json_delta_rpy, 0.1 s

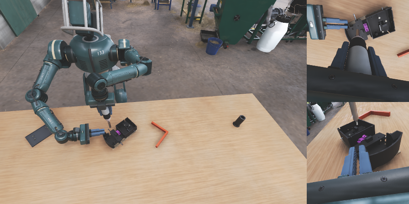R 533 45 66, -15 97 -20, 99 16 0, 7. L 532 98 248, 0 0 -100, -2 100 0, 37. Base. Camera 1007 230 863, -64 15 -75, 16 99 6

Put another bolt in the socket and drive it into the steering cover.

{"right": {"grip": 0.08}, "left": {"position": {"x": -0.5, "y": 0.1, "z": -10.5}, "rotation": {"roll": 0.1, "pitch": 0.1, "yaw": -0.3}, "grip": 0.00}}
